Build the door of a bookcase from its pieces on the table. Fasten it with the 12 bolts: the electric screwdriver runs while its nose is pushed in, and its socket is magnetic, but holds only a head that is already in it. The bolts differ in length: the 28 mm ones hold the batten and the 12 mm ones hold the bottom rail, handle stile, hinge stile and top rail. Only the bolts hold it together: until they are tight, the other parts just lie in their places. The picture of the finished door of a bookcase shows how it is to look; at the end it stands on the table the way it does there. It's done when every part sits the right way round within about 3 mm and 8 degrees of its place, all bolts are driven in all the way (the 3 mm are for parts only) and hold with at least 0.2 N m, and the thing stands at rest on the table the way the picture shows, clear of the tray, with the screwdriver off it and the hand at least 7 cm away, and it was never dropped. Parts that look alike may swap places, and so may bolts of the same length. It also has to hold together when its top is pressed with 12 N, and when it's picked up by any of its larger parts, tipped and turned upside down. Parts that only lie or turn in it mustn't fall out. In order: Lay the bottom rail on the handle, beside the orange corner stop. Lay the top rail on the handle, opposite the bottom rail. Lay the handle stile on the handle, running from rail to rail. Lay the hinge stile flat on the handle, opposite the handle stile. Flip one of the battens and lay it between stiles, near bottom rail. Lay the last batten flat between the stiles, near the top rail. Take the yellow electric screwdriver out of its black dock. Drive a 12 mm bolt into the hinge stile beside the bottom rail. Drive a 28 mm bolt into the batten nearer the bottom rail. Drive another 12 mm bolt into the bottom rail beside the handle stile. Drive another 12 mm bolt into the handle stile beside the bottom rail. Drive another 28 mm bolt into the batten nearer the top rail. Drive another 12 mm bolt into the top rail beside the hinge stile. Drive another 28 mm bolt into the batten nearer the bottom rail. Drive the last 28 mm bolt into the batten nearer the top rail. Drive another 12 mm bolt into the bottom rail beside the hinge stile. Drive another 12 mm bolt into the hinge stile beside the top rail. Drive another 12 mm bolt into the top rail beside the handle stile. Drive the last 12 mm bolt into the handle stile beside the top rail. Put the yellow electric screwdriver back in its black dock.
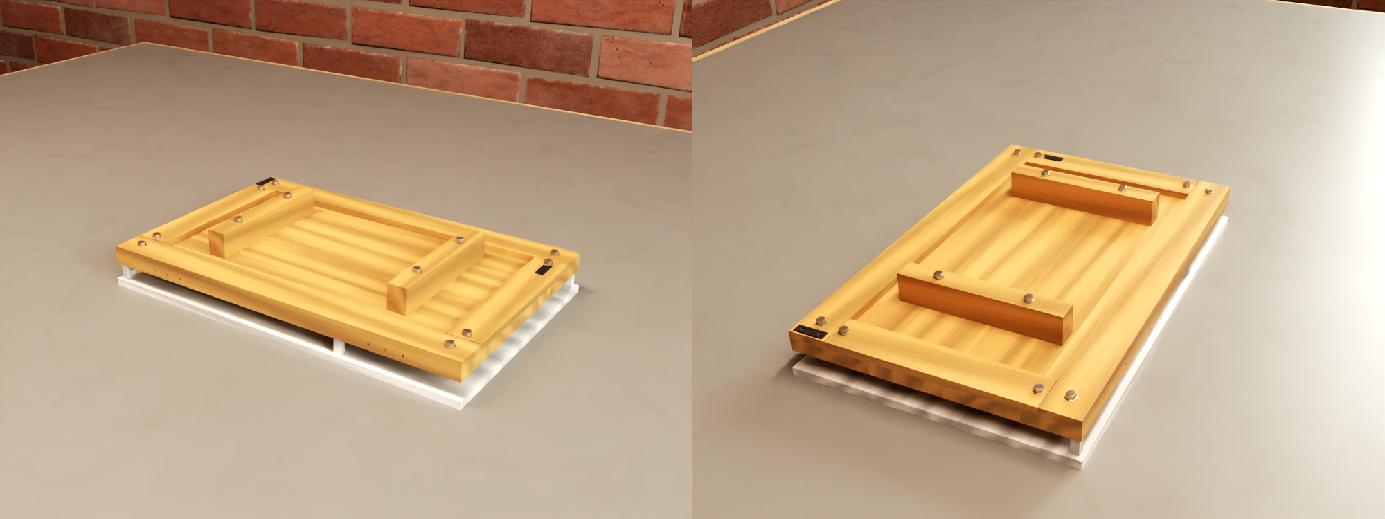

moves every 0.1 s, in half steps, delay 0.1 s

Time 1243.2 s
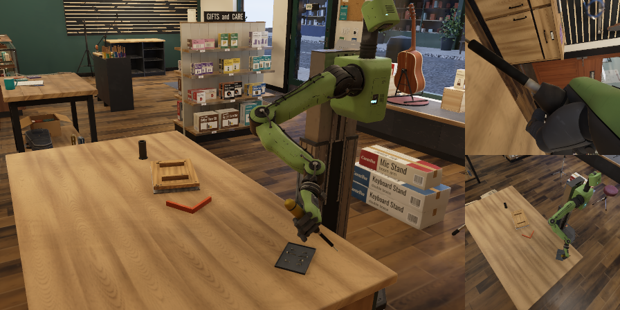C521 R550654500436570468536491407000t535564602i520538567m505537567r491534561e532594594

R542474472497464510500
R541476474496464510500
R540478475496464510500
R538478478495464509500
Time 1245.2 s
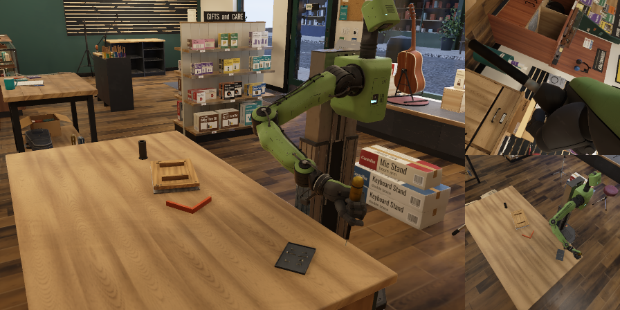C521 R587632483506525403600500507000t535564602i520538567m506537567r491534561e534594591

R512478519478472500500
R510480520480476499500
R507484517485480500500
R503486514489486500500
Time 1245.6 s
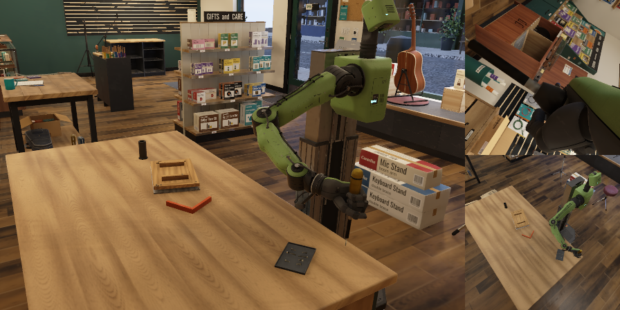C521 R590628486526509404596503527000t535564602i520538567m506537567r491534561e534595591

R501492508496492500500
hold
hold
Rr499507493
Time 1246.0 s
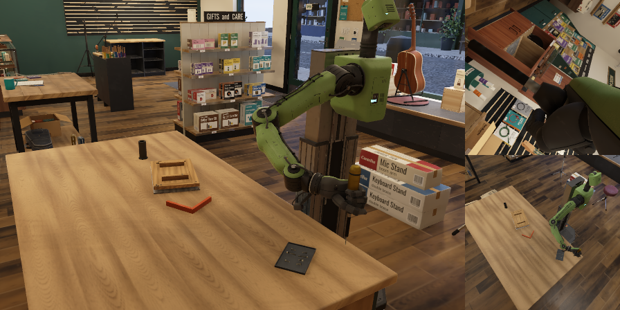C521 R591626488533504406594504533000t535564602i520538567m506537567r491534561e534595591

hold
hold
Ri501508490
B495500500
B486500500
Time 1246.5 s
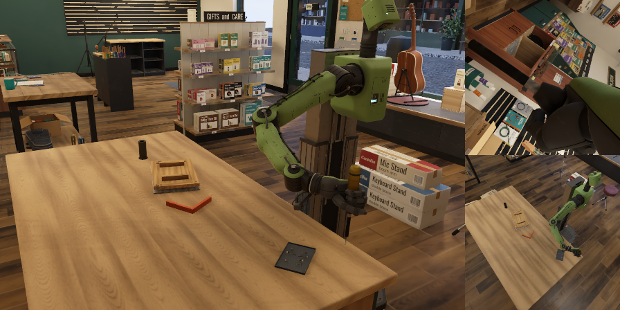C521 R591626488533504406594504533000t535564602i520538567m506537567r490534561e534595591

B475500500
B465500500
B456500499
Rm499508493 B447500500
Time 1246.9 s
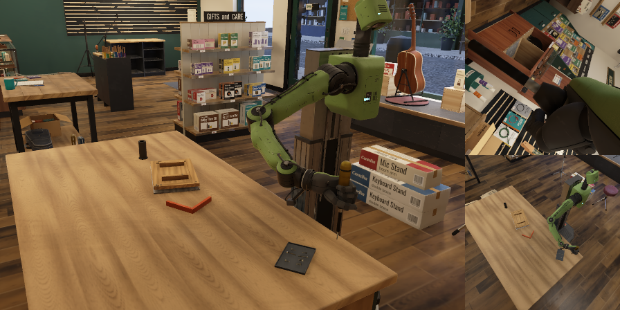C521 R586626498533504406594504533000t535564602i520538567m506537567r490534561e530595599

B440500500
B435500500
B432500499
Rm500508493 B429500499
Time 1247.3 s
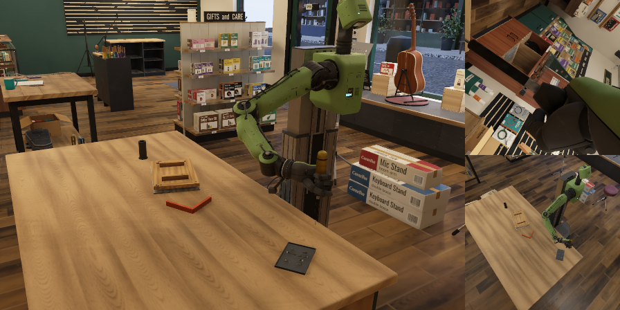C521 R573626520533504406594504533000t535564602i520538567m505537567r490534561e518595620

B429500500
B431500500
B435500500
B440500499
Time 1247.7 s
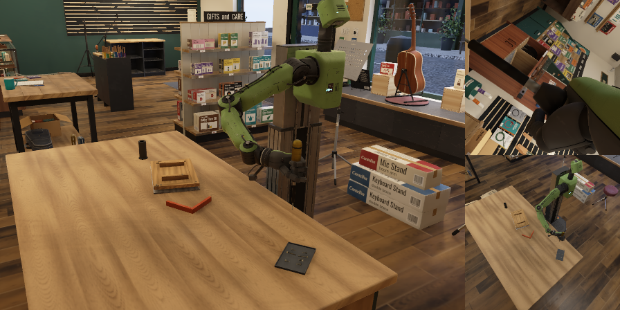C521 R558626546533504406594504533000t535564602i520538567m505537567r490534561e504595645

B447500500
Ri502509490 B455500500
B465500500
Rr500508494 B475500500
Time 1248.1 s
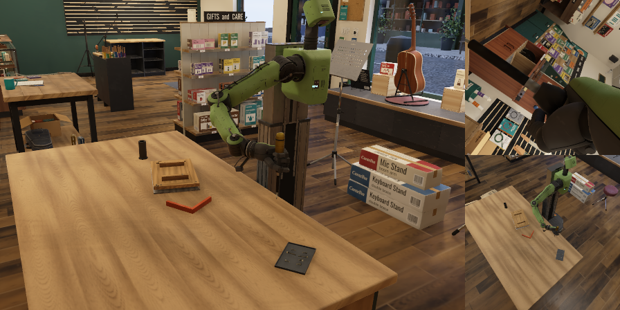C521 R548626565532504406594504533000t535564602i520538567m505537567r490534561e493595665

Rm500508493 B486500500
B495500498
R496502495i501509490 B500500492
R484504493 B501500483
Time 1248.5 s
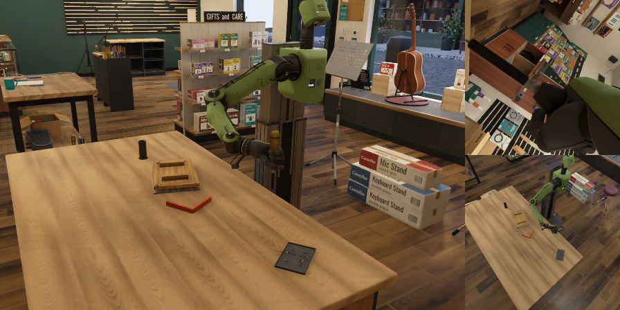C521 R545626569532504405595504532000t535564602i521538567m505537567r491534561e489595672

R467506494501502502500 B500500472
R453508496 B500500463
R446510496503502501500i500509490 B500500454
R447510498502502499500 B500500446
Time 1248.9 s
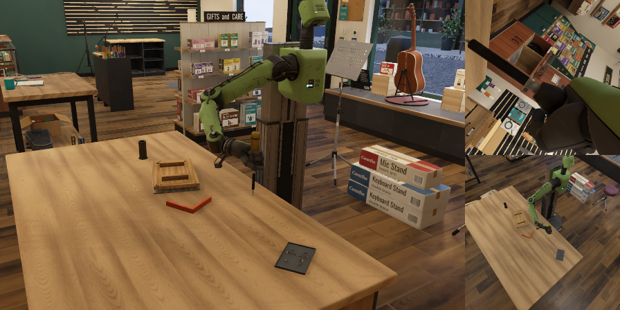C521 R523627573523504403597504523000t535564602i520538567m505537567r491534561e484595679

R450510499502504499500 B500500438
R453508506 B500500432
R459506510500504500500 B500500427
R463504511 B500500422
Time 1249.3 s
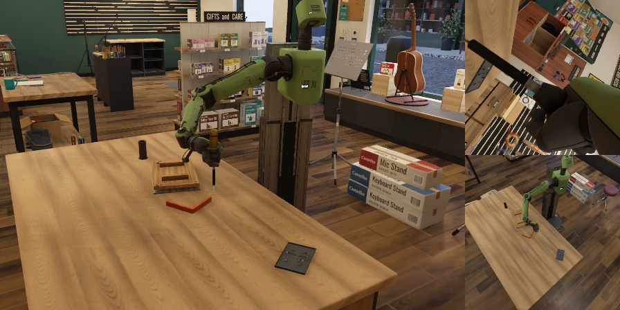C521 R482630589503505400600504503000t535564602i520538567m505537567r491534561e474596697

R470502510r499507493 B500500419
R476504510503502501500 B500500416
R482502509 B500500415
R489500509500502500500m501508494 B500500415
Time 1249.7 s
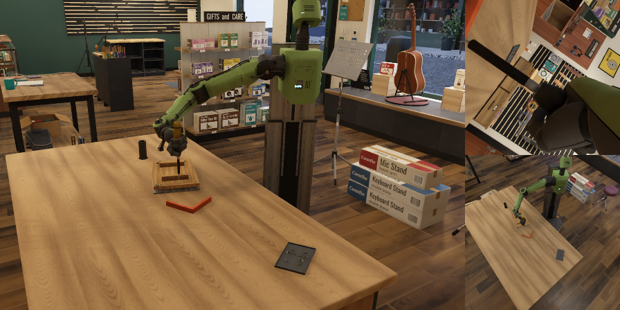C521 R442631621478505403598504478000t535564602i520538567m505537567r490534561e466596724

R496498506i501509490 B500500416
R504496498 B500500419
R510496492 B500500422
R514496488m500508494 B500500427
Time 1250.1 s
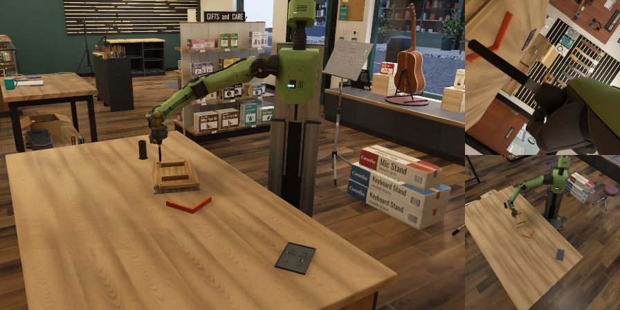C521 R416631660455504411589504455000t535564602i520538567m506537567r491534561e465596754

R518494482502500499500 B500500433
R522494476502498499500m499508494 B500500440
R524492469 B500500447
R527490465502498499500r499508494 B500500455
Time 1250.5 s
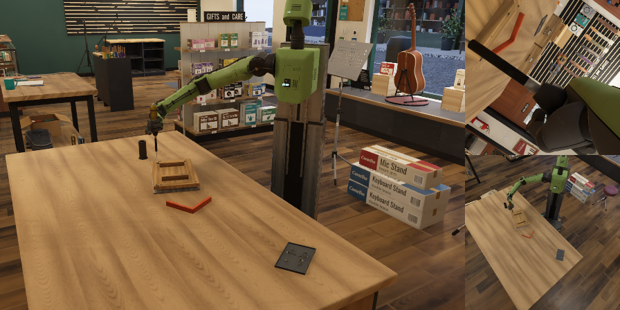C521 R406630690440504420580504440000t535564602i520538567m506537567r490534561e469596778

R530488462502496499500 B500500464
R531488459 B500500474
R533488458502496499500i502508490 B500500483
R535486458
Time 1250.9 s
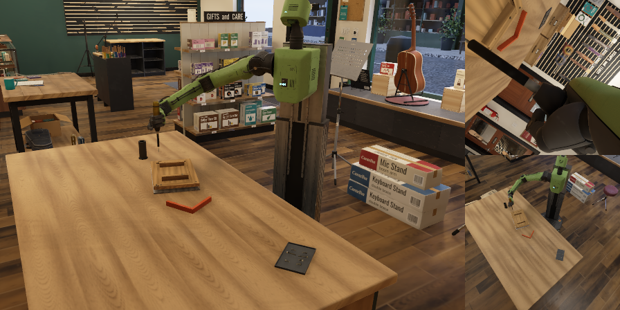C521 R407628699433505426575504433000t535564602i520538567m505537567r490534561e473595791

R533486460500496500500
R528488469500496500500
R518492482
R510494492i501509490
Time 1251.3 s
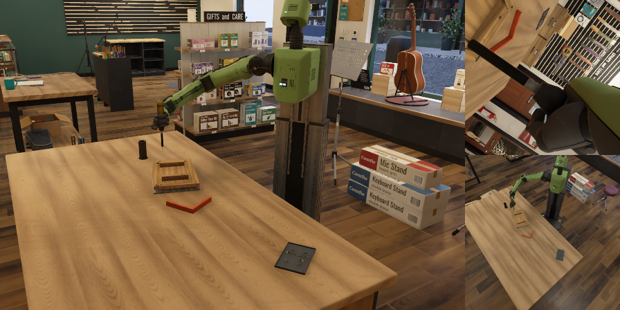C521 R413626693435504424576504435000t535564602i521538567m505537567r490534561e474595793

hold
hold
hold
Ri500509490r500508494
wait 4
R502508499500504500500
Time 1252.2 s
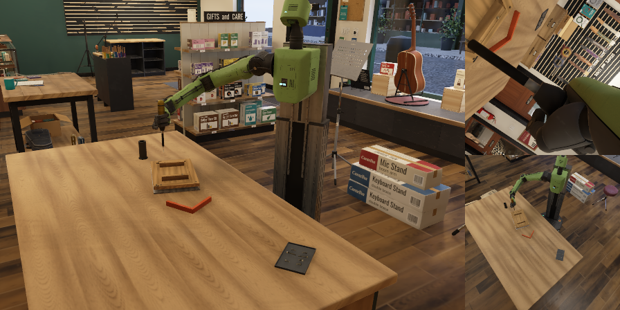C521 R414626693435504424576504435000t535564602i520538567m505537567r491534561e474595793

R501520497500508500500
R502530495500514500500
R502536495500516500500
R503536497499514498500i501509490m501508493
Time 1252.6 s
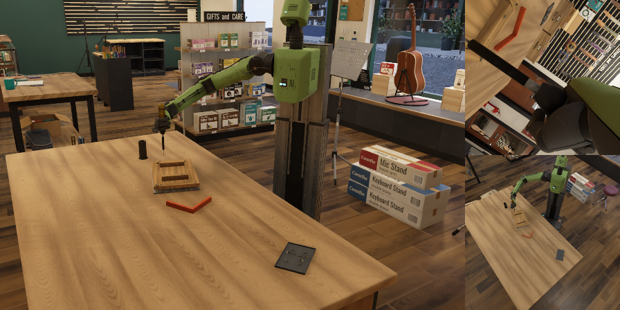C521 R414630692430503429571504430000t535564602i520538567m505537567r491534561e476599793

R504530498501512497500
R504516498
hold
R502500499
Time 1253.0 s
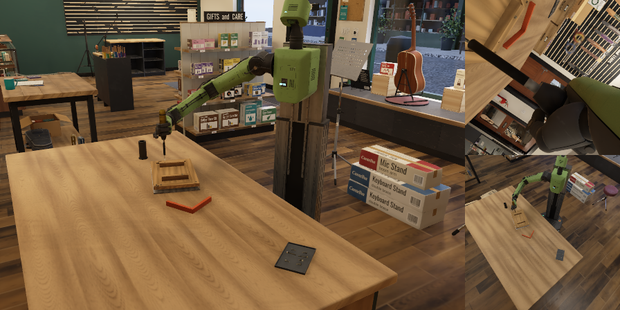C521 R414636692425504434566504425000t535564602i520538567m506537567r491534561e479605792

Rm500508494r499507493
hold
R500498500500500500500m499508494
hold
R502498499r499508494
hold
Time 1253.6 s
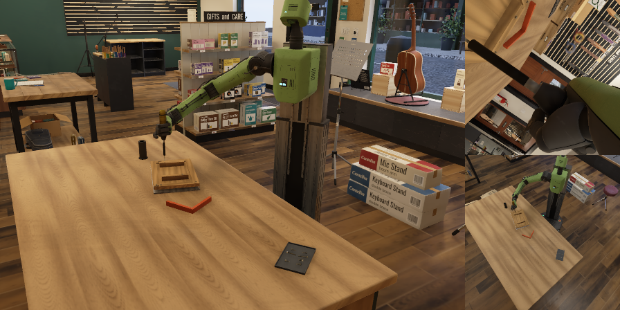C521 R414636692425503434566504425000t535564602i520538567m505537567r491534560e479606792

Ri502509490
hold
hold
hold
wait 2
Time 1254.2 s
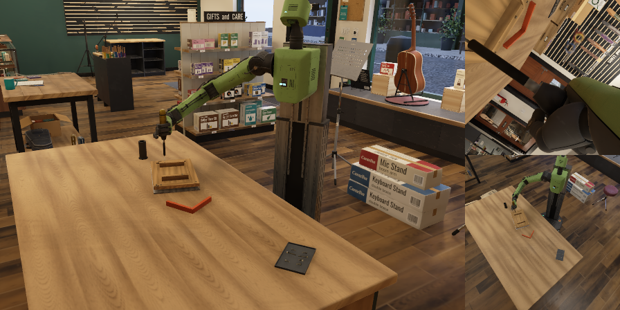C521 R414636692425503434566504425000t535564602i521538567m505537567r490534561e479606792

Ri501509491
hold
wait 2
Ri500509490
hold
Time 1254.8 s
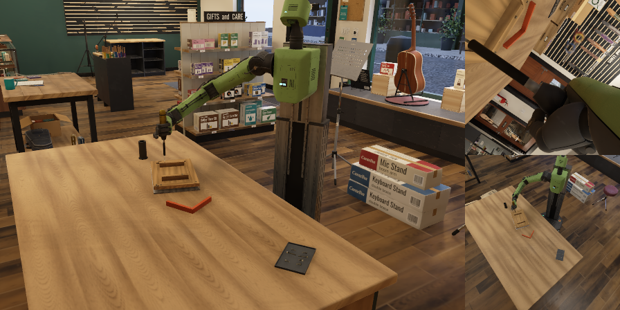C521 R414636692425503434566504425000t535564602i520538567m505537567r490534561e479606792

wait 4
Rm501508494
hold
Ri501509490
hold
hold
Rm500508493
Rr500508494
hold
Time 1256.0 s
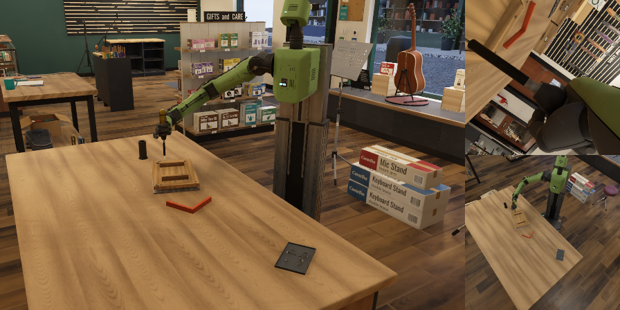C521 R414636692425503434566504425000t535564602i520538567m506537567r491534561e479606792

Rm499508494
hold
hold
hold
Ri502509490
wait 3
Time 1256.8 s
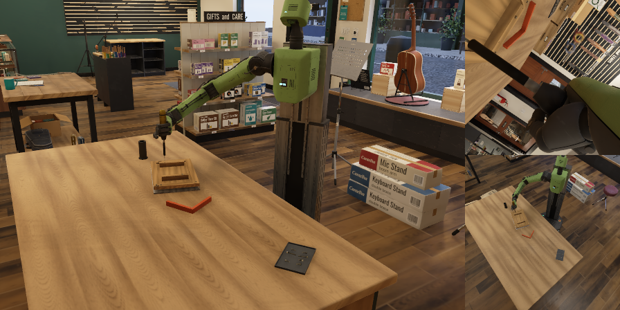C521 R414636692425503434566504425000t535564602i521538567m505537567r491534561e479606792

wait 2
Ri501509490r499507493
hold
Ri500509490
hold
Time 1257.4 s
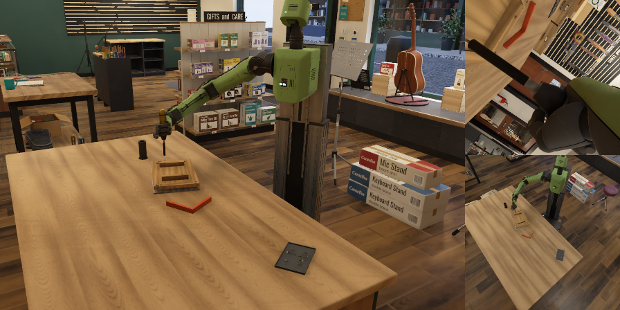C521 R414636692425503434566504425000t535564602i520538567m505537567r491534560e479606792

Rm500508493
hold
hold
hold
Rr499508494
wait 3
Rm500508494
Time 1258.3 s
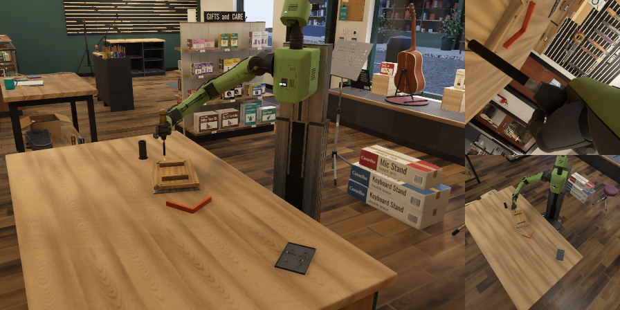C521 R414636692425503434566504425000t535564602i520538567m505537567r490534561e479606792

hold
hold
Ri501509491
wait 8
Ri502508490
hold
hold
Rr500508494
hold
Ri501509490
hold
hold
Ri500509490
hold
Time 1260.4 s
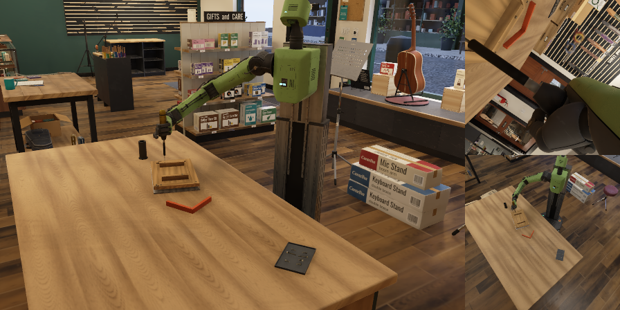C521 R414636692425503434566504425000t535564602i520538567m505537567r491534561e479606792

hold
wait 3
Rr499507494
hold
hold
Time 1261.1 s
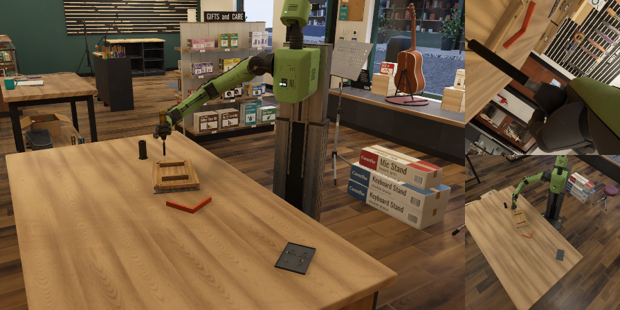C521 R414636692425503434566504425000t535564602i520538567m505537567r491534561e479606792

hold
hold
hold
Ri501509490
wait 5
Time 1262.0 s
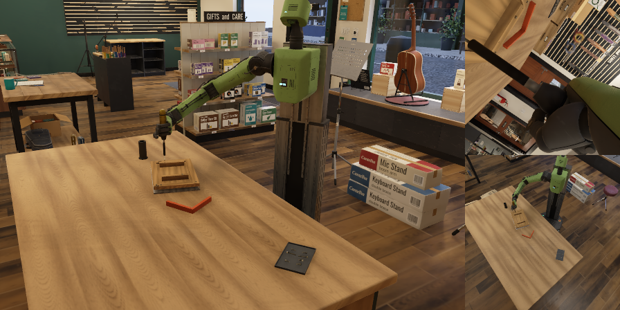C521 R414636692425503434566504425000t535564602i520538567m505537567r490534561e479606792

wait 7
Rr499507493
Ri502509491
hold
hold
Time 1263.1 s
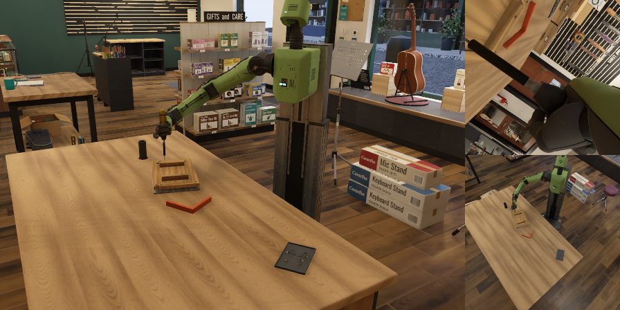C521 R414636692425503434566504425000t535564602i520538567m505537567r490534561e479606792

hold
hold
Ri501509490
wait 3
Ri500509490r500508494
hold
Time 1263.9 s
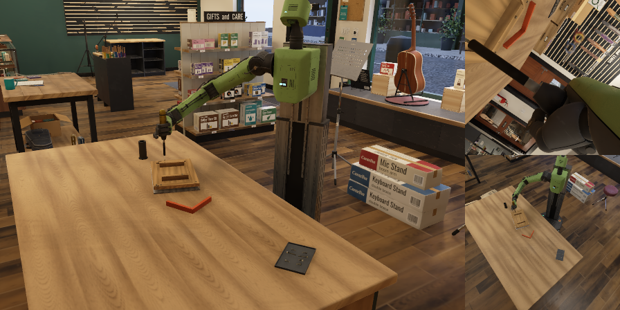C521 R414636692425503434566504425000t535564602i520538567m505537567r490534560e479606792

hold
hold
hold
hold
Rr499508494
hold
hold
hold
hold
hold
Ri501509490
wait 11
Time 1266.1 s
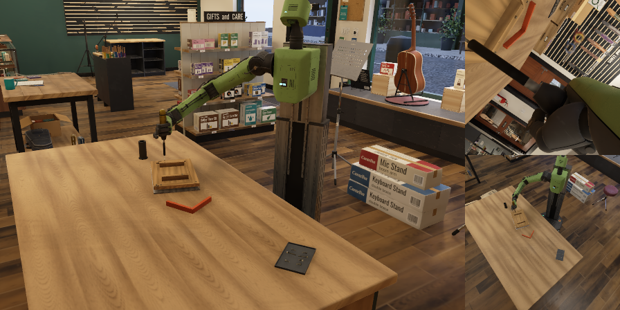C521 R414636692425503434566504425000t535564602i520538567m505537567r491534561e479606792

Ri502509490
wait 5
Ri501509490
hold
hold
hold
